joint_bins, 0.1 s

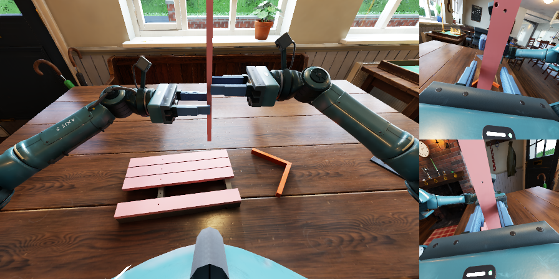R joints 62 41 -52 101 139 -45 -59, 469 -14 278, 0 100 0, 100 0 1, 34. L joints 60 42 -56 100 -37 44 -67, 469 10 234, 0 -100 -1, -100 0 0, 52. Torso joints 261. Base. Head 0 42. Camera 113 0 436, 74 0 -67, 0 -100 0

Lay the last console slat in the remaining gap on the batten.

131 132 125 130 124 126 131 57 127 134 130 130 129 130 128 112 128 128 128 128 128 128
